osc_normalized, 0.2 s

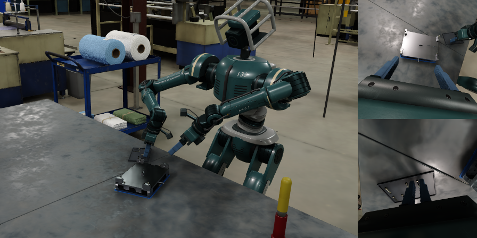R 392 -265 24, 17 -20 -97, 76 65 0, 12. L 518 60 208, 24 -62 -74, -94 -35 0, 90. Base. Camera 1496 991 816, -68 -65 -34, -70 72 3

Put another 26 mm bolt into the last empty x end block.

[-0.001, 0.000, -0.030, 0.000, 0.000, 0.000, 0.78, 0.000, 0.000, 0.000, 0.000, 0.000, 0.000, -0.64, 0.000, 0.000, 0.000]
